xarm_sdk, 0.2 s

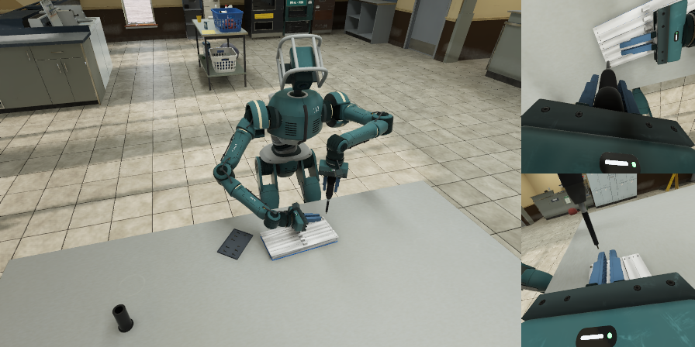R 497 -68 94, 0 98 -20, 100 0 0, 7. L 474 -15 224, 0 0 -100, -50 -87 0, 35. Base. Camera 1366 -572 999, -79 23 -57, 28 96 0
right.set_servo_cartesian([497.2, -68.5, 94.5, -179.5, -78.4, 89.6])
right.set_gripper_position(57)
left.set_servo_cartesian([474.0, -14.7, 224.5, -179.8, 0.0, -30.1])
left.set_gripper_position(268)
base.move(0.0, 0.0, 0.0)

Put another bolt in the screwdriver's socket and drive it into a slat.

right.set_servo_cartesian([491.0, -87.7, 88.7, -180.3, -66.8, 90.3])
right.set_gripper_position(15)
left.set_servo_cartesian([461.8, -11.8, 200.7, -179.9, 0.2, -30.1])
left.set_gripper_position(0)
base.move(-0.1, -0.2, 0.0)
